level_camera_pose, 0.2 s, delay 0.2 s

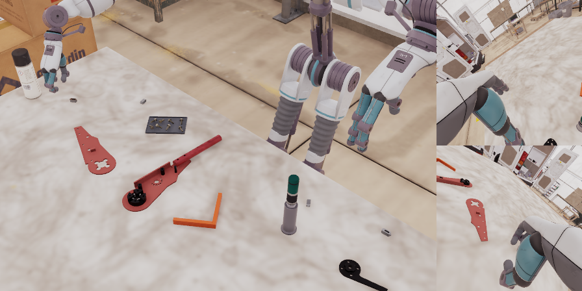R -622 1078 1570, 0 100 -1, -23 -2 -97, 26, tips 24 26 133, 25 91 135, 9 54 93. L 303 656 800, 0 100 0, 71 0 71, 119, tips 21 13 152, 30 -130 154, 6 -130 154. Base. Camera 1970, -2 66 75, 100 3 0
R345769642500600499477498403026t500500500i500500500m500500500 L576664450500600500571500571119t500500500i500500500m500500500 B500500500

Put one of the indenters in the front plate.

R344784662500600498482498402026i499499500
